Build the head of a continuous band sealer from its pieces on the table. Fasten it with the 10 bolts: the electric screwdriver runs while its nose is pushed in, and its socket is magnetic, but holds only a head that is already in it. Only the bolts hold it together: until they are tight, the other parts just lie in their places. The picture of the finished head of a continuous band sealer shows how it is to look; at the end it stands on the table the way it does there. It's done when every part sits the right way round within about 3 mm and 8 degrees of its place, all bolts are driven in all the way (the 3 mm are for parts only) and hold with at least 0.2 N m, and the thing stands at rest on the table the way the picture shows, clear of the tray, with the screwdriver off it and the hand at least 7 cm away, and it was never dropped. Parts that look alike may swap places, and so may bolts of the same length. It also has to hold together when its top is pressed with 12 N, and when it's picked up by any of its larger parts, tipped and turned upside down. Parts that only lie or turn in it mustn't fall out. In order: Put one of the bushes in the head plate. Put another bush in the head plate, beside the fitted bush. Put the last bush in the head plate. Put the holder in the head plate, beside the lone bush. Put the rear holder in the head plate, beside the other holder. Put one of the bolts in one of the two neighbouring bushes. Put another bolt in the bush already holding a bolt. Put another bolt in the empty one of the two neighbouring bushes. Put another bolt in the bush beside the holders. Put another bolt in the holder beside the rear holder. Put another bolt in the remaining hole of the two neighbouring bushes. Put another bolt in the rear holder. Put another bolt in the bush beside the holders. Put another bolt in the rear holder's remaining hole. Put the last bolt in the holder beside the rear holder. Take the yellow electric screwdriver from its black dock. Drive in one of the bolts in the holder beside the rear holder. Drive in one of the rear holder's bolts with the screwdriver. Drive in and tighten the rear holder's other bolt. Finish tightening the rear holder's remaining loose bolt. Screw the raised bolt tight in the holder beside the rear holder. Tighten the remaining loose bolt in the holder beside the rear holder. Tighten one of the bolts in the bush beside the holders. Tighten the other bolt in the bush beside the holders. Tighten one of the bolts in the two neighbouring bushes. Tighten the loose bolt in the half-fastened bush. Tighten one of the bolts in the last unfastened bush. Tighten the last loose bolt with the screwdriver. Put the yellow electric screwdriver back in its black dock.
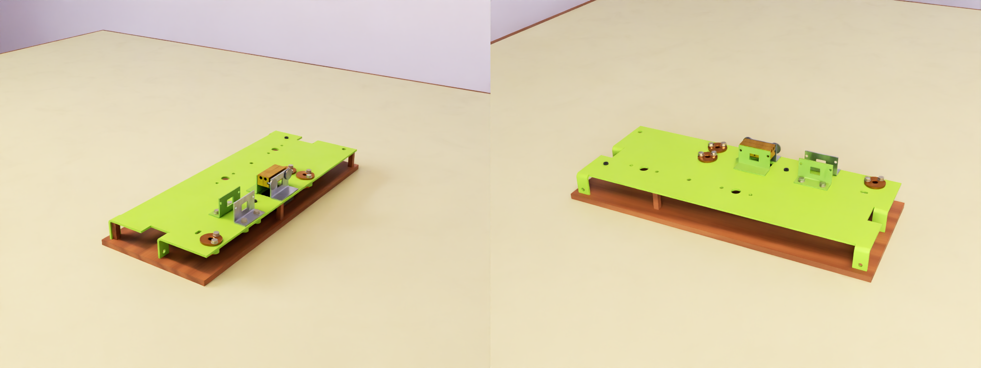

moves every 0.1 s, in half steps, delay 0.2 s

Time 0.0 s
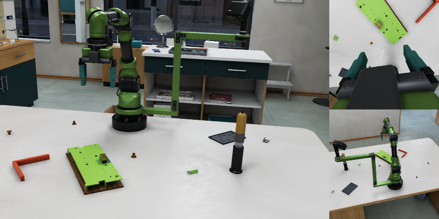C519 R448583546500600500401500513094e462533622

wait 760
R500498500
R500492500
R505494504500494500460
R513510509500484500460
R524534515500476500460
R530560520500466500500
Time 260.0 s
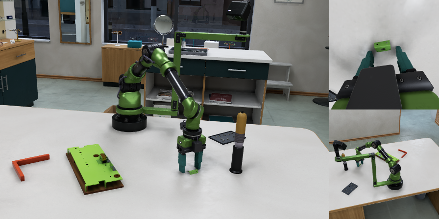C519 R532658540500600500412500453054e494560594

R500500500500500500497
hold
R500500500500500500497
hold
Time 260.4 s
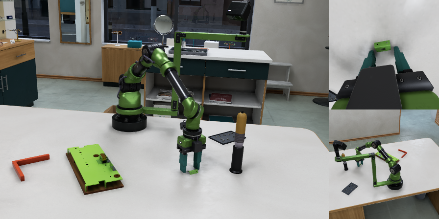C519 R532658540500600500412500453048e494560594

R500500500500500500497
hold
R500500500500500500497
hold
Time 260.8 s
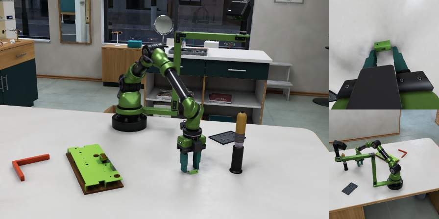C519 R532658540500600500412500453042e494560594

R500500500500500500497
hold
R500500500500500500497
hold
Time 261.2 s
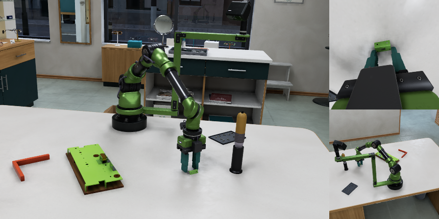C519 R532658540500600500412500453037e494560594

R500500500500500500497
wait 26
R500498500
R500492500
R497482500500498503500
R489474501499492510500
R479470503501484517500
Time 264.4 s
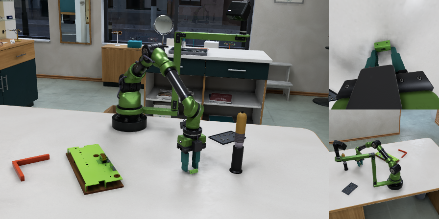C519 R532657540500600500412500452035e494560594

R468474504502476525500
R461480506503472534500
R457484507506470536500
R457488507508468536500
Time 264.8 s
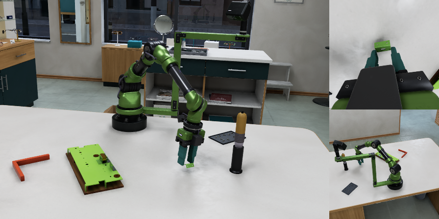C519 R527652540485599500420488441035e496558597

R455492506510468538500
R456492505510470538500
R458492506513472537500
R458494506516472537500
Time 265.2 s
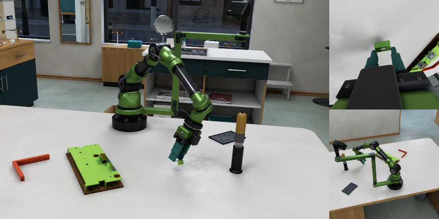C519 R517649542459591499442473423035e501559599

R457496507517474538500
R457494507518474537500
R457496507521476537500
R457496507521478537500
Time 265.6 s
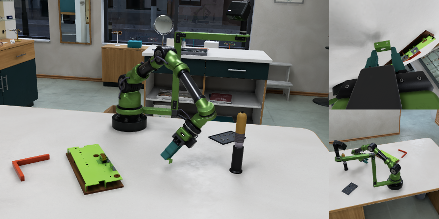C519 R508648543436576498468470410035e506563599

R457498507523480538500
R457500507525482538500
R458502506526484538500
R461504506525484535500
